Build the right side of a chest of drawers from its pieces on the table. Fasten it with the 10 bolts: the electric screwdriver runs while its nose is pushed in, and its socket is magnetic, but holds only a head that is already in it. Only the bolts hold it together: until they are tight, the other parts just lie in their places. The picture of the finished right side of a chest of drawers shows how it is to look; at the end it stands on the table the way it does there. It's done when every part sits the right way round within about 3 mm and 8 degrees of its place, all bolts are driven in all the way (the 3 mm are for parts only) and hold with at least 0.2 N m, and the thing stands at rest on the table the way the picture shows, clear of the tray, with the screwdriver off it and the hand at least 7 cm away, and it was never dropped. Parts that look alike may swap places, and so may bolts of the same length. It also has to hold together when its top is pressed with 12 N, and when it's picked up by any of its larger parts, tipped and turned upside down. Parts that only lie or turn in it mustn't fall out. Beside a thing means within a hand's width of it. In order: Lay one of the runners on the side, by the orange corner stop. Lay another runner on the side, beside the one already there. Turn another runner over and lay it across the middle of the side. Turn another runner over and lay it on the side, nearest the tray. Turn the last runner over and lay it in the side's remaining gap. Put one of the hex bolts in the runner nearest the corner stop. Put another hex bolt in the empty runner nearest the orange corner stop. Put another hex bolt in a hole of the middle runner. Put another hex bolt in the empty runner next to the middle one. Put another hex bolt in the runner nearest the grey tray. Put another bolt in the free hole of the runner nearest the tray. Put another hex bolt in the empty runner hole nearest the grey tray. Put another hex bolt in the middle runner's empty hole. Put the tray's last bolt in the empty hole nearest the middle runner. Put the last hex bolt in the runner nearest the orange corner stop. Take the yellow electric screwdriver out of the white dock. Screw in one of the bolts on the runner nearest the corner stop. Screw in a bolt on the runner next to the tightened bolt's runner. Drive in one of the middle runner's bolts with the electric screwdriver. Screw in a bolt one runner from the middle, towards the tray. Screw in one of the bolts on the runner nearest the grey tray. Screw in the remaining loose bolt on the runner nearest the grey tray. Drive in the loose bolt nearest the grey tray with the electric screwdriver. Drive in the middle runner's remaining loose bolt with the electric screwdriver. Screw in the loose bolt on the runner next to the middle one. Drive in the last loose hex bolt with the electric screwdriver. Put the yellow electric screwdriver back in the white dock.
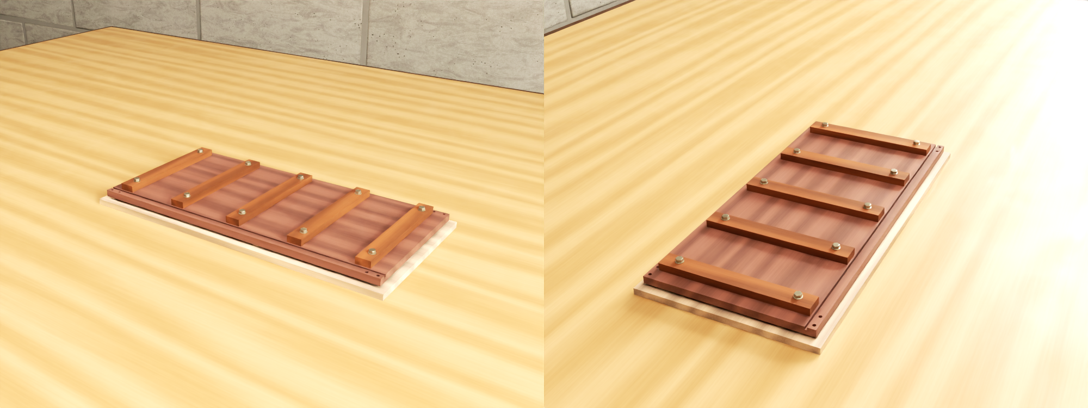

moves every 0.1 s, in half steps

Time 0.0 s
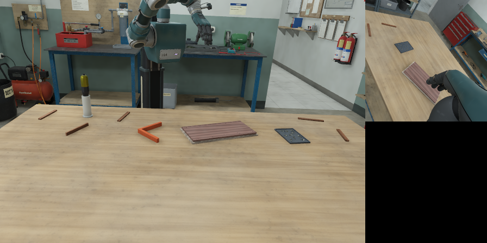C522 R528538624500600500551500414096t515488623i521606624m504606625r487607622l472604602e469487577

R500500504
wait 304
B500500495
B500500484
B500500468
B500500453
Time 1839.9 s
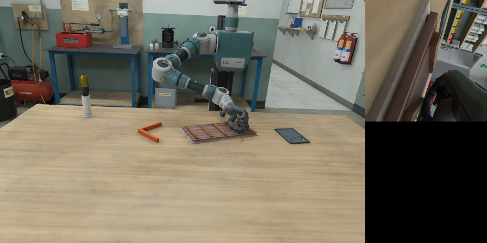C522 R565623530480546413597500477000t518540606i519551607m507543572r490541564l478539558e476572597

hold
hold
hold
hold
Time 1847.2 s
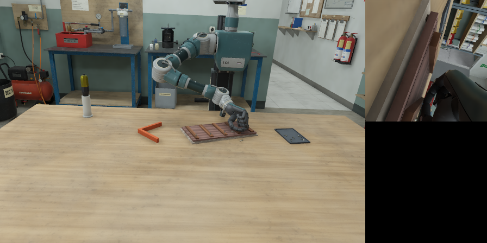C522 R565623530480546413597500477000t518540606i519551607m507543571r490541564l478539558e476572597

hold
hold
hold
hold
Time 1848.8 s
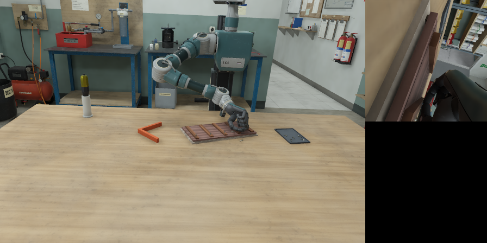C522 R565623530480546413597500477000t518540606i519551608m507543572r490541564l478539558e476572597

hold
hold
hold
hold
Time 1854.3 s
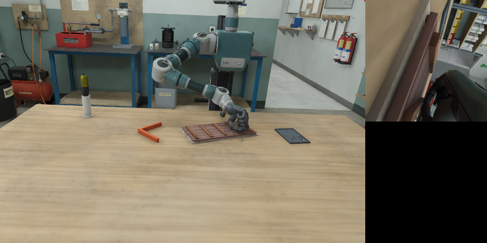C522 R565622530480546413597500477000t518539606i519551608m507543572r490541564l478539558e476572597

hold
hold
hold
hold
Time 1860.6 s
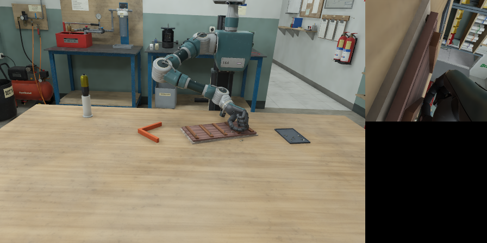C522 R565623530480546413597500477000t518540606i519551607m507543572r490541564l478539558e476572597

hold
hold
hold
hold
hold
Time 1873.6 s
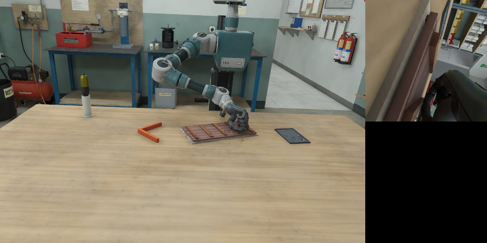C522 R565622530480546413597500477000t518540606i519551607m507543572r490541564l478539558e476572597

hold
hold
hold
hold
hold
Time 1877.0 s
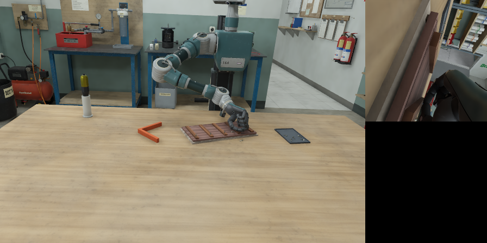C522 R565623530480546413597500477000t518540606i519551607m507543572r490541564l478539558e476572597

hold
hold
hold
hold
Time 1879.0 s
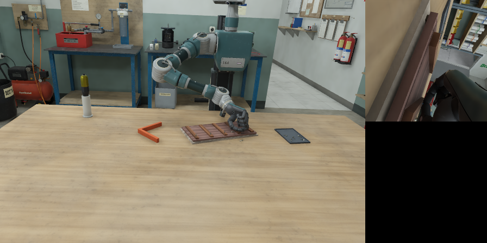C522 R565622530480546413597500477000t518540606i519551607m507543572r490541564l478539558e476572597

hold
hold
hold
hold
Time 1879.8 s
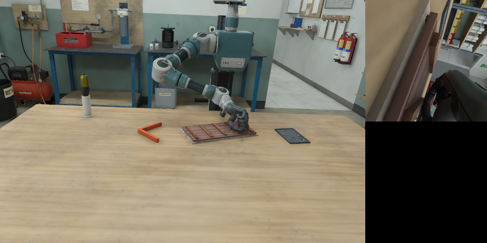C522 R565622530480546413597500477000t518540606i519551607m507543572r490541564l478539558e476572597

hold
hold
hold
hold
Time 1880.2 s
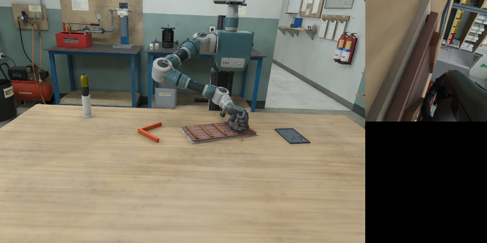C522 R565623530480546413597500477000t518540606i519551607m507543572r490541564l478539558e476572597

hold
hold
hold
hold
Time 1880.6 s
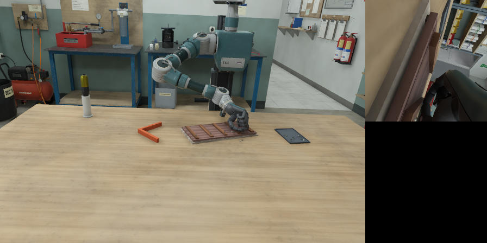C522 R565622530480546413597500477000t518539606i519551608m507543572r490541564l478539558e476572597

hold
hold
hold
hold
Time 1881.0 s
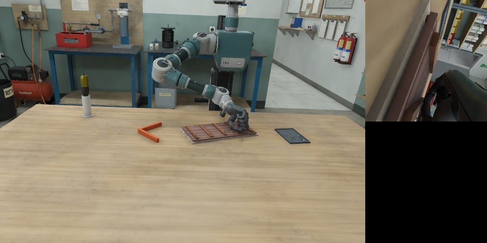C522 R565622530480546413597500477000t518539606i519551608m507544572r490541564l478539558e476572597

hold
hold
hold
hold
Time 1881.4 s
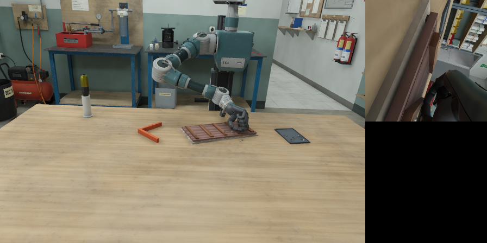C522 R565622530480546413597500477000t518539606i519551608m507543572r490541564l478539558e476572597

hold
hold
hold
hold
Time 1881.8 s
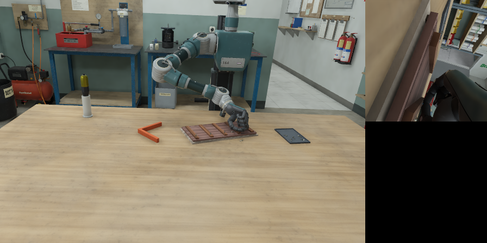C522 R565622530480546413597500477000t518539606i519551608m507543572r490541564l478539558e476572597

hold
hold
hold
hold
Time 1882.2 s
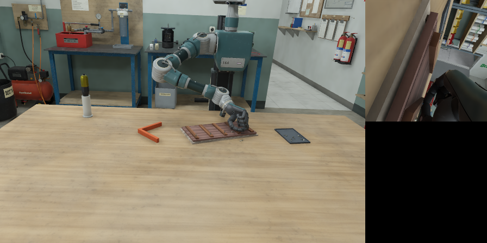C522 R565623530480546413597500477000t518540606i519551607m507543572r490541564l478539558e476572597

hold
hold
hold
hold
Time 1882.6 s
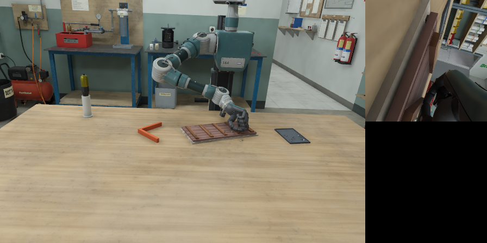C522 R565623530480546413597500477000t518540606i519551607m507543572r490541564l478539558e476572597

hold
hold
hold
hold
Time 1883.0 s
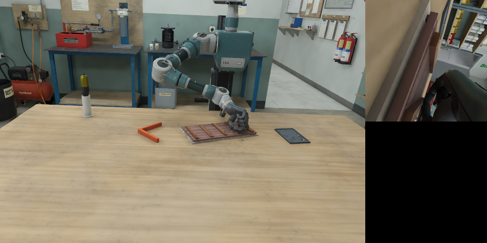C522 R565623530480546413597500477000t518540606i519551607m507543571r490541564l478539558e476572597

hold
hold
hold
hold
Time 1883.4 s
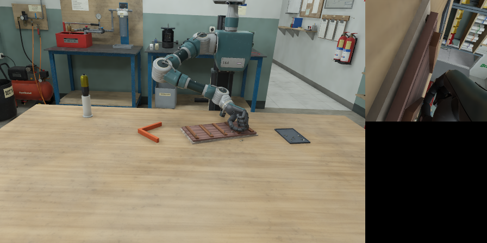C522 R565623530480546413597500477000t518539606i519551608m507543572r490541564l478539558e476572597

hold
hold
hold
hold
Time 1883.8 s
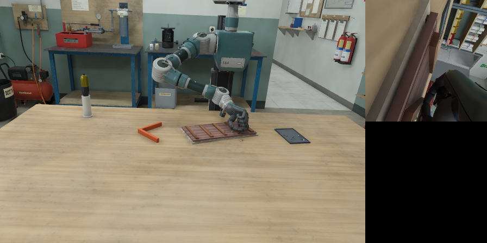C522 R565622530480546413597500477000t518539606i519551608m507543572r490541564l478539558e476572597

hold
hold
hold
hold
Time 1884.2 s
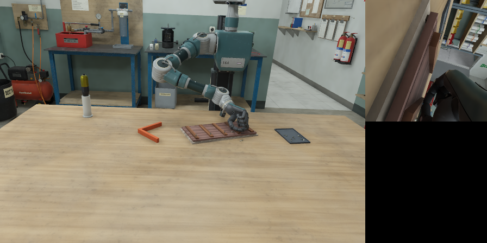C522 R565623530480546413597500477000t518540606i519551608m507543572r490541564l478539558e476572597

hold
hold
hold
hold
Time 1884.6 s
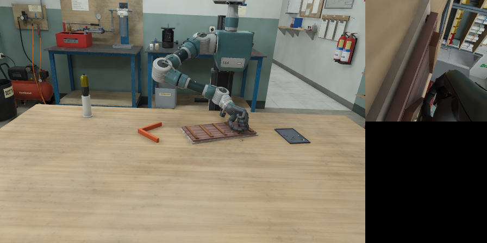C522 R565622530480546413597500477000t518539606i519551608m507544572r490541564l478539558e476572597

hold
hold
hold
hold
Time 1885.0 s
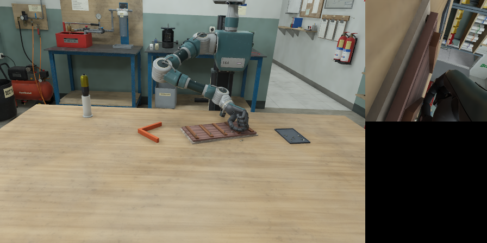C522 R565623530480546413597500477000t518540606i519551607m507543572r490541564l478539558e476572597

hold
hold
hold
hold
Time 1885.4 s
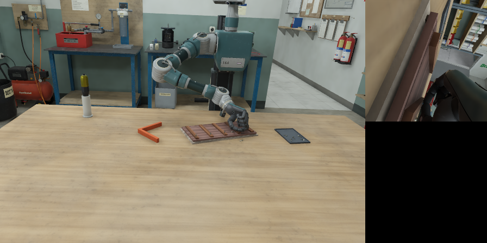C522 R565622530480546413597500477000t518540606i519551608m507543572r490541564l478539558e476572597

hold
hold
hold
hold
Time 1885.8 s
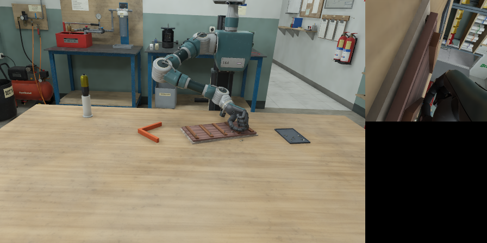C522 R565623530480546413597500477000t518540606i519551607m507543571r490541564l478539558e476572597

hold
hold
hold
hold
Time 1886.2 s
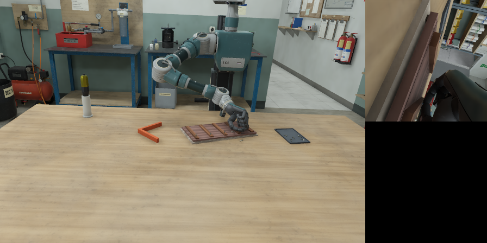C522 R565623530480546413597500477000t518540606i519551607m507543572r490541564l478539558e476572597

hold
hold
hold
hold
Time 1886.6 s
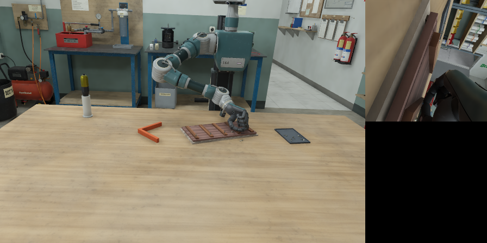C522 R565622530480546413597500477000t518539606i519551608m507543572r490541564l478539558e476572597

hold
hold
hold
hold
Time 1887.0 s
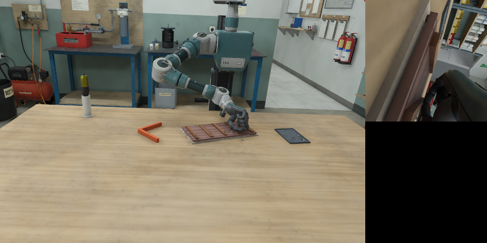C522 R565622530480546413597500477000t518540606i519551607m507543572r490541564l478539558e476572597

hold
hold
hold
hold
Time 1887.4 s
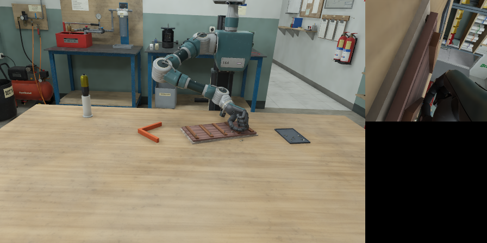C522 R565622530480546413597500477000t518540606i519551607m507543572r490541564l478539558e476572597

hold
hold
hold
hold
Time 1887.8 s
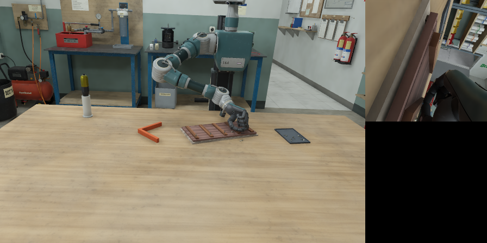C522 R565623530480546413597500477000t518540606i519551607m507543572r490541564l478539558e476572597

hold
hold
hold
hold
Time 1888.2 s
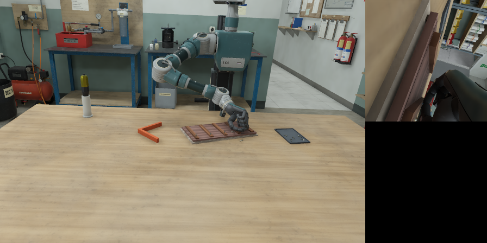C522 R565623530480546413597500477000t518540606i519551608m507543572r490541564l478539558e476572597

hold
hold
hold
hold
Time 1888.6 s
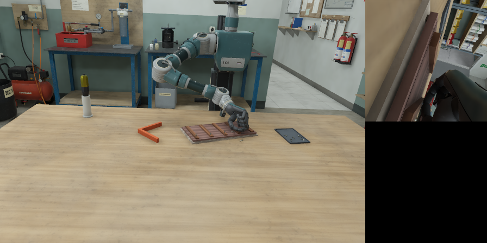C522 R565623530480546413597500477000t518540606i519551607m507543571r490541564l478539558e476572597

hold
hold
hold
hold
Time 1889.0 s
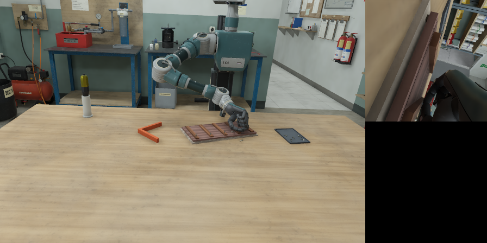C522 R565623530480546413597500477000t518540606i519551607m507543572r490541564l478539558e476572597

hold
hold
hold
hold
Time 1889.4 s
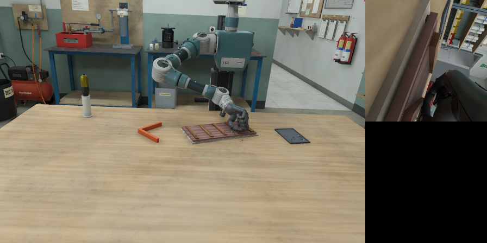C522 R565623530480546413597500477000t518540606i519551608m507543572r490541564l478539558e476572597

hold
hold
hold
hold
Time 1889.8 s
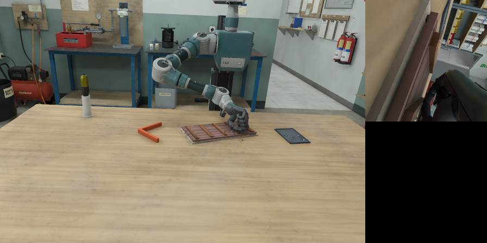C522 R565622530480546413597500477000t518540606i519551608m507543572r490541564l478539558e476572597

hold
hold
hold
hold
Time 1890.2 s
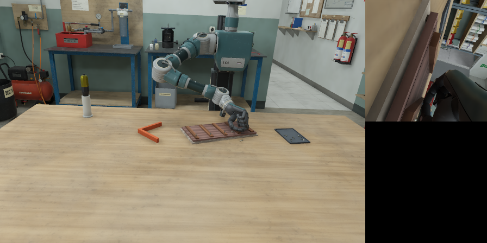C522 R565622530480546413597500477000t518540606i519551608m507543572r490541564l478539558e476572597

hold
hold
hold
hold
